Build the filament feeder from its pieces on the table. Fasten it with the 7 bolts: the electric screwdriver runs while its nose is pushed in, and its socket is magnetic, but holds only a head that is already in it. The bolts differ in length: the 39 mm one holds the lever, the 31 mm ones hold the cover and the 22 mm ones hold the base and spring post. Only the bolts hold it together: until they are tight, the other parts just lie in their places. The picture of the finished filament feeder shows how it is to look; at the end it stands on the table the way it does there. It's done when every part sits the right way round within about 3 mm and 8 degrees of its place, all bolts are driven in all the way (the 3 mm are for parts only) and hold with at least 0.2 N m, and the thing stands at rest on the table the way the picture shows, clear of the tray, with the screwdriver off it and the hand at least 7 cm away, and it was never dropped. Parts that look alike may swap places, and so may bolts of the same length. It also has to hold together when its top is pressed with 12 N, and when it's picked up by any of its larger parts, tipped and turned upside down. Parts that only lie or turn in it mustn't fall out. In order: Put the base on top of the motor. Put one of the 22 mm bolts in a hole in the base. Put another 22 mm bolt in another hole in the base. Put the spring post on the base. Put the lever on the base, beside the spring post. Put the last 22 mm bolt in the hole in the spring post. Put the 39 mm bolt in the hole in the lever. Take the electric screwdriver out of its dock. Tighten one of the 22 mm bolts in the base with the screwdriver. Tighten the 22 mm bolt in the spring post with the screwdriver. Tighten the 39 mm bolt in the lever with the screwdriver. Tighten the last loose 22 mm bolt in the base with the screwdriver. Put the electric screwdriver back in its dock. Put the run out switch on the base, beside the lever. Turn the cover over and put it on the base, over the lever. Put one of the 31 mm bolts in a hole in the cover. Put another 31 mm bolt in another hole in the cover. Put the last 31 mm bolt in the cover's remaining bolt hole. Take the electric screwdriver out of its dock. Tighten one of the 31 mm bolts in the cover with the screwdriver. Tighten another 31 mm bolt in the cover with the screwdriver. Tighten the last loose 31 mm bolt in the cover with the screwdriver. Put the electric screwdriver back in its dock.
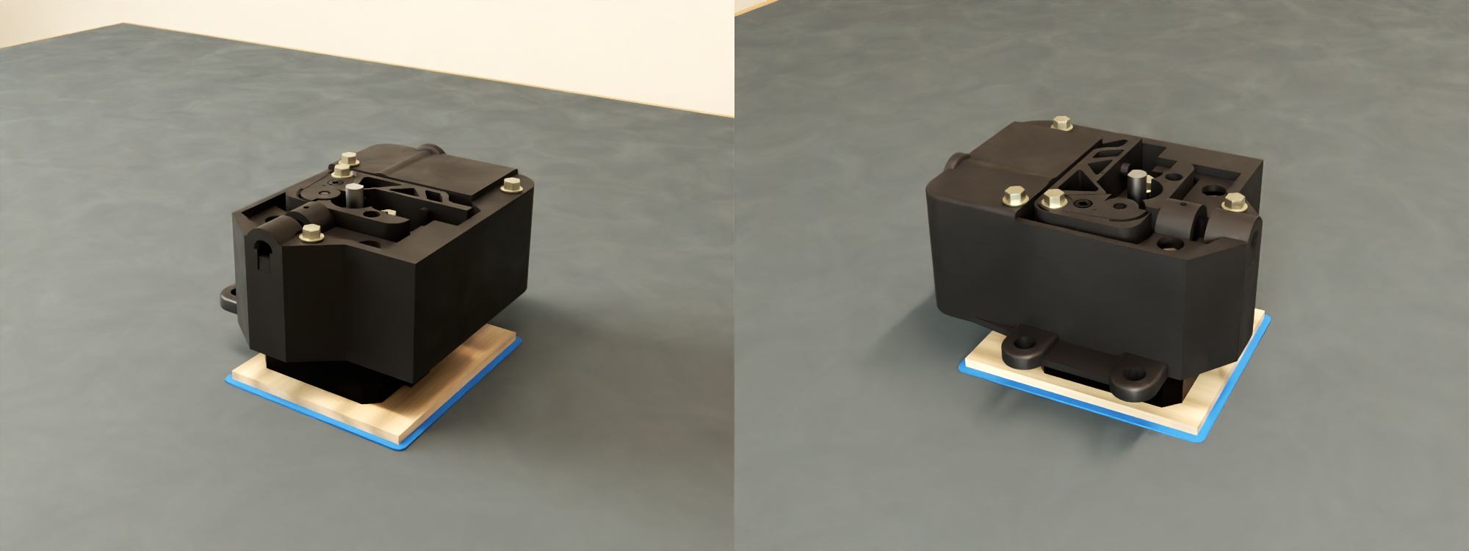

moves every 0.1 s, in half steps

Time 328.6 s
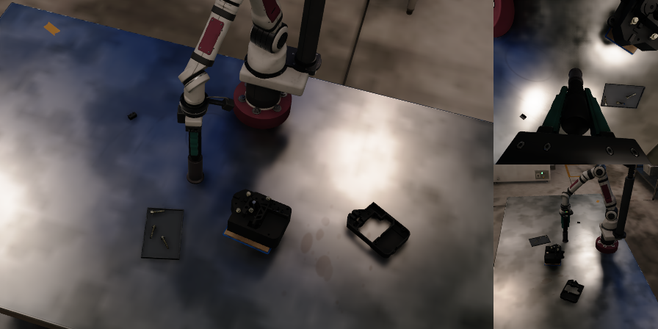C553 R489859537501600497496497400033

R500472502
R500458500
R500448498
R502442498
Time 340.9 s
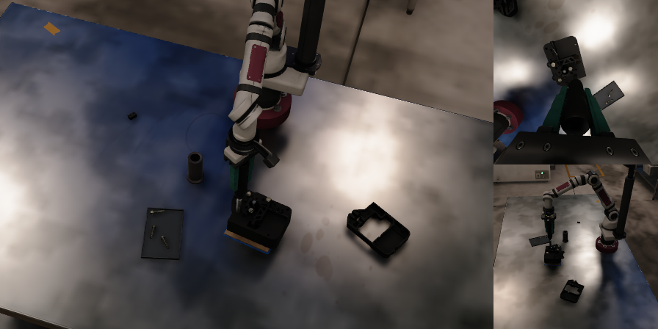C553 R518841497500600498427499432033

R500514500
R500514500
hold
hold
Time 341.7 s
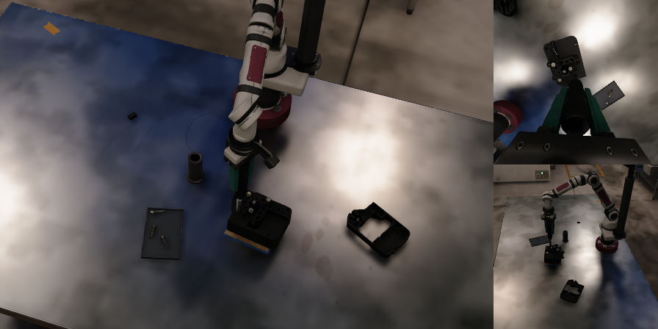C553 R518842497499600498427499432033

hold
hold
hold
hold
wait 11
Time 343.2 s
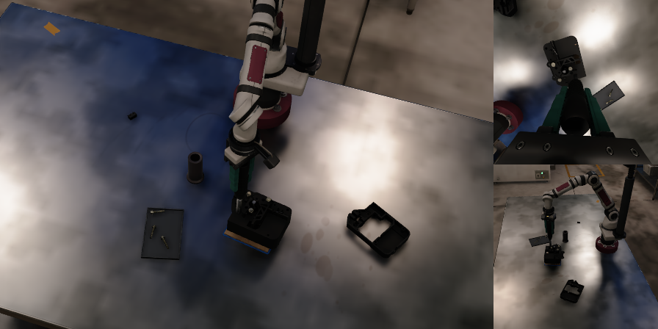C553 R518842497499600498426498432033

hold
hold
R498514500
hold
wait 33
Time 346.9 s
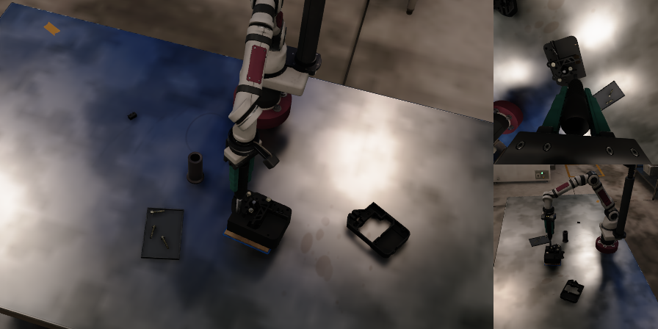C553 R518842497500600498426499432033

hold
hold
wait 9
R500512500
R500506500
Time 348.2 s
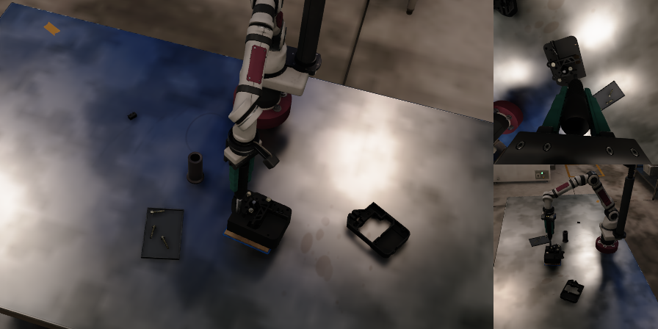C553 R518842497500600498426499432033

R498500500
R498488500
R500478500
R502468500
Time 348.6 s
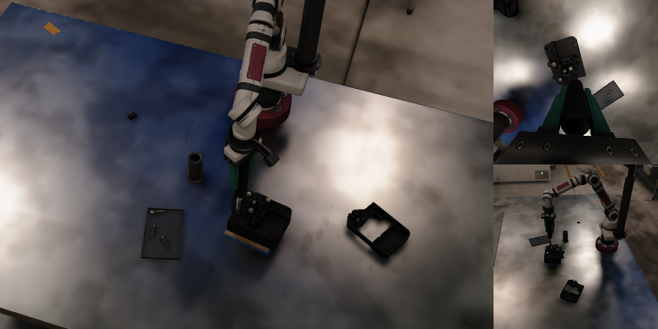C553 R518839497500600498426499432033

R506460499
R512460499
R520464496
R524476495
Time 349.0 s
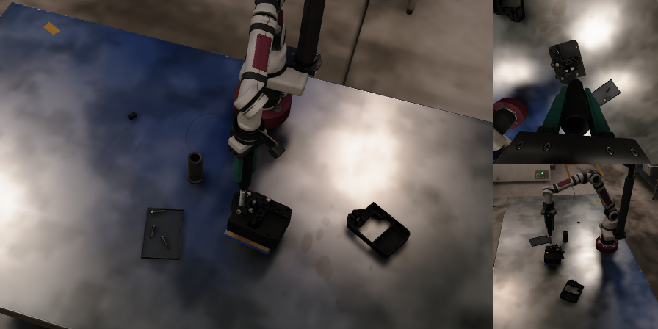C553 R521831497499600498427498432033

R526494495
R524508497
R518518498
R510518499
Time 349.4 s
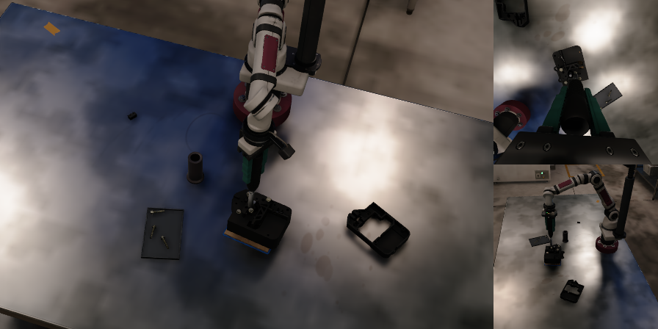C553 R525833496499600498427498432033

R504514500
R502506500
hold
R500498500
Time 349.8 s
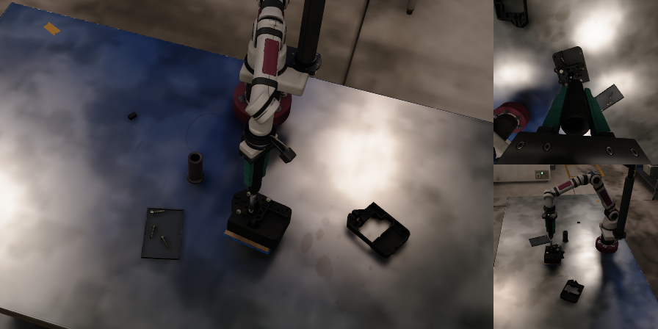C553 R526835496499600498427498432033

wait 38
R500500500
R500506498
R500512498
R500516500
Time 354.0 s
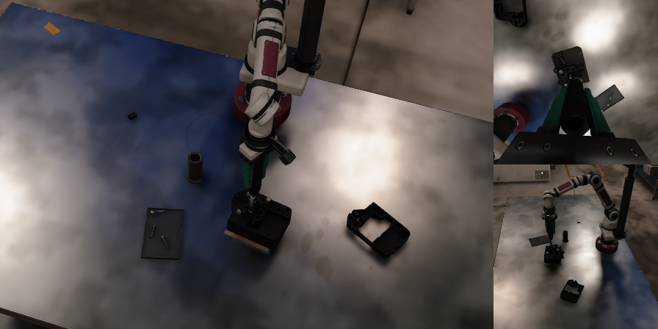C553 R526836496499600498427498432033

R500520500
R500518500
R500514500
R498510500
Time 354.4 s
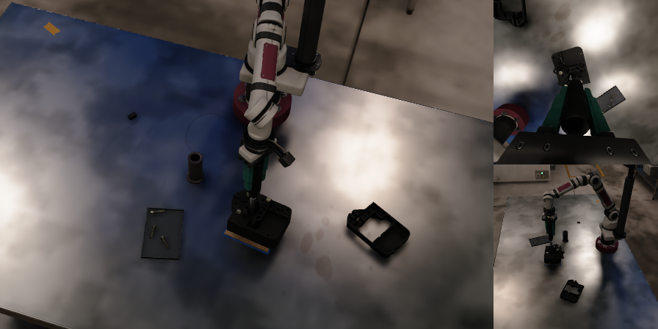C553 R526838496500600498427499432033

R498512500
hold
R498512500
R498514500
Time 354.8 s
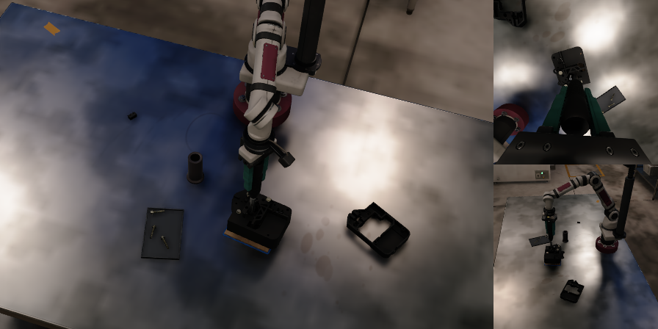C553 R526838496500600498427499432033

hold
R498514500
hold
R498514500
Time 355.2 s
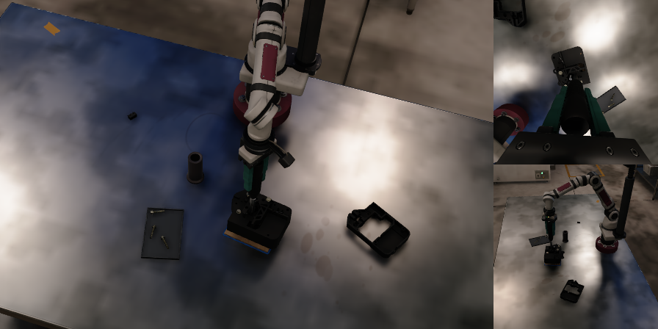C553 R526839496500600499427499432033

hold
R498514500
hold
R498514500
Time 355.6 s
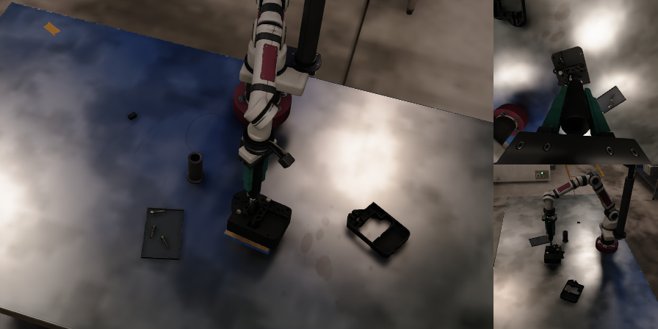C553 R526839496500600499427499432033

hold
R498514500
hold
R498514500
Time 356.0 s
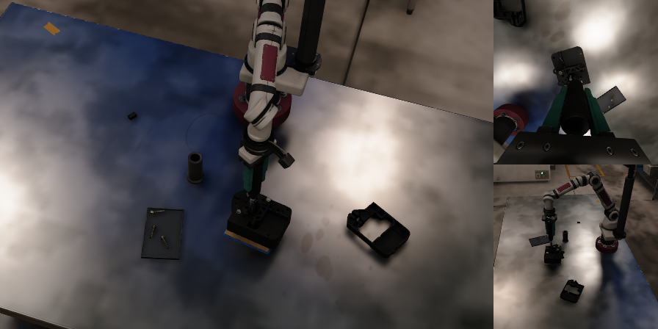C553 R526839496500600499427499432033

hold
R498514500
hold
R498514500
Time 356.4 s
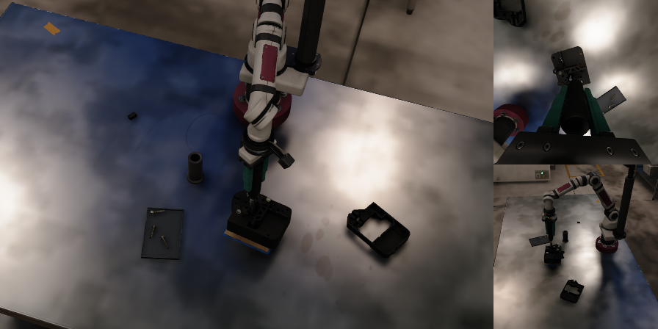C553 R526839496500600499427499432033

hold
hold
R498514500
hold
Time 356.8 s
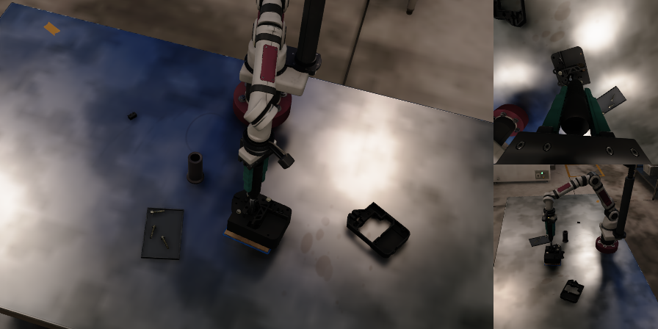C553 R526839496500600498427499432033

R498514500
hold
R498514500
hold
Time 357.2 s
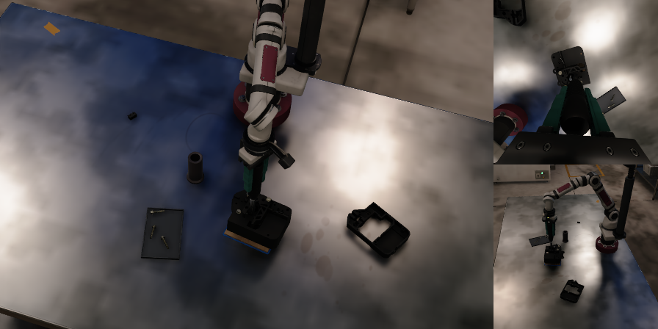C553 R526840496500600499427499431033

R498514500
hold
hold
R498516500
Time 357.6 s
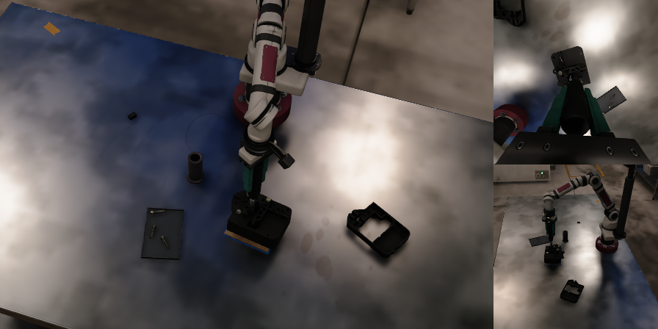C553 R526840496500600498427499432033

hold
hold
R498514500
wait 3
R498516500
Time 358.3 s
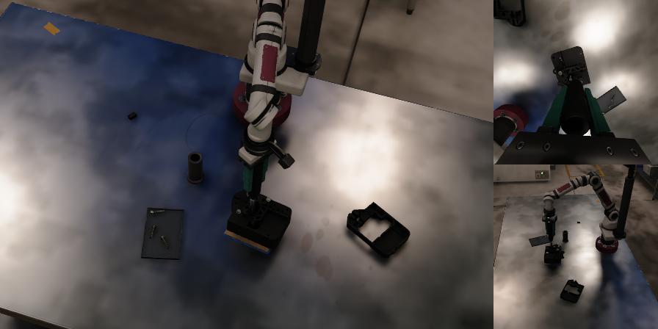C553 R526840496500600498427499432033

hold
R498514500
hold
hold
R498516500
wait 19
